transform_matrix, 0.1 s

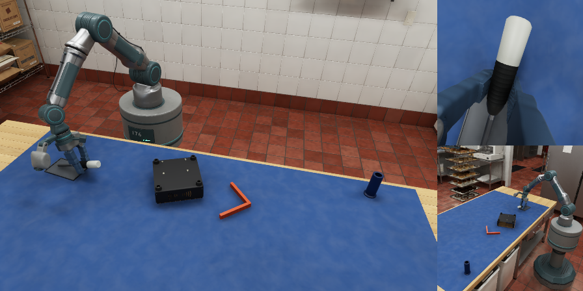R 614 -40 34, 8 30 -95, 99 -9 5, 26. Base. Camera 1429 695 884, -79 -17 -59, -23 97 3
matrix: 0.069 0.994 0.079 0.614 0.950 -0.090 0.298 -0.040 0.303 0.054 -0.951 0.034; gripper: 0.026
base: 0.000 0.000 0.000

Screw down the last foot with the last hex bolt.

matrix: 0.070 0.995 0.077 0.614 0.951 -0.090 0.297 -0.040 0.302 0.053 -0.952 0.038; gripper: 0.000
